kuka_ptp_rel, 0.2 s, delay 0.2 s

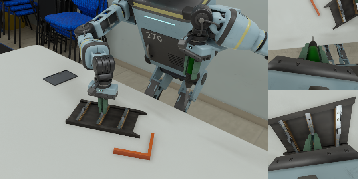R joints 100 3 -79 69 -111 91 -143, 547 22 801, 0 1 -100, 46 -89 -1, 7. L joints 125 67 -75 127 105 -105 43, 387 300 1021, 0 0 -100, -33 -94 0, 31. Torso joints 384. Base. Camera 1243 682 1461, -70 -51 -50, -62 78 8

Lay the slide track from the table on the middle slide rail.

R: PTP_REL {A1 -0.15, A2 0.28, A3 -0.14, A4 0.48, A5 -0.23, A6 -0.20, A7 0.14}
R: GRIP(6.4)
L: GRIP(0.0)
